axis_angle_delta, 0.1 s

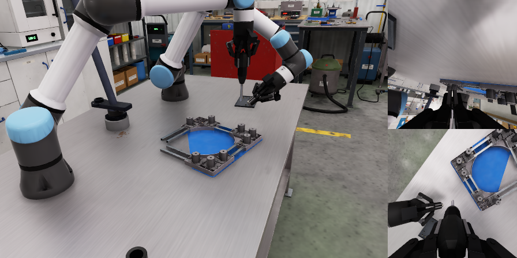R 483 222 1023, 0 1 -100, -76 -65 0, 34. L 519 284 840, -64 -51 -57, 72 -66 -21, 2. Camera 791 -895 1283, -39 81 -43, 91 41 -4

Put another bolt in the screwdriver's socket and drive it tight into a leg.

right position: 0.1 0.0 0.1; rotation: 0.71 -0.59 0.40 0.2; gripper: 2.5
left position: 0.7 -1.8 0.0; rotation: -0.91 -0.14 -0.38 12.4; gripper: 0.0
